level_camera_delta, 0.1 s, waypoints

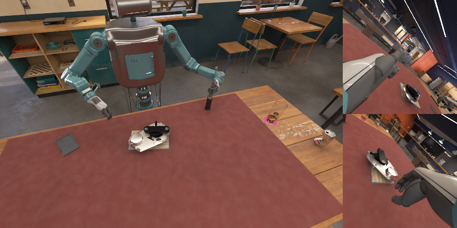R -381 693 665, 13 99 -6, 75 -14 -64, 20, tips 15 29 125, 24 64 125, 6 65 125. L 233 647 885, -92 0 -38, -38 0 92, 0, tips 65 -95 80, 22 -51 82, 5 -52 82. Base. Camera 850, 0 71 70, 100 -1 0

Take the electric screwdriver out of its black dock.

R501501500501500500501t500500500i500500500m500500500 L501500501501501499500t499499500i500501497m500502496 B499500500
